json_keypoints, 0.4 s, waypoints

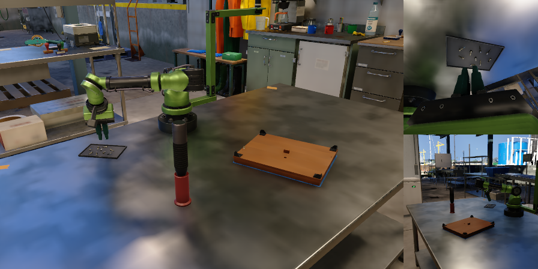R 33 -347 71, -31 15 -94, -43 -90 0, 11. Camera 1079 -730 534, -71 57 -40, 63 78 -2
{"arm": {"points": [70.4, -364.4, 184.1, 39.5, -332.8, 71.5, 26.4, -360.6, 71.5]}}

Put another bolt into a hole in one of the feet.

{"arm": {"points": [52.0, -376.5, 157.5, 18.2, -339.4, 47.4, 2.6, -365.8, 47.6]}}
